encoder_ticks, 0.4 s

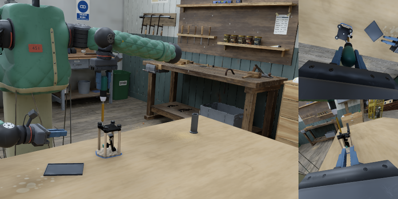R joints 57 60 -85 112 -17 35 -106, 632 -117 917, -1 99 -15, 100 1 0, 12. L joints 81 42 -77 127 89 -100 84, 591 92 1079, -1 0 -100, 0 -100 0, 34. Torso joints 719. Camera 1699 -584 1344, -74 63 -24, 64 77 5
2692,2731,1078,3324,1852,2448,845,12,2967,2529,1176,3492,3056,916,3002,34,719

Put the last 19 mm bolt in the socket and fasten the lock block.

2692,2731,1078,3324,1852,2448,845,12,2963,2529,1174,3493,3052,918,3003,24,719
